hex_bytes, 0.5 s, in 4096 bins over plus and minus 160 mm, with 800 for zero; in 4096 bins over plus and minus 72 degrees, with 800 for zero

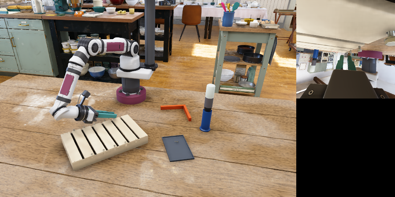R -162 551 874, 73 42 55, -61 2 79, 12. Camera 1376, 0 47 88, 100 0 0

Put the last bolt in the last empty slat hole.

65248B965905A1A9EFD91
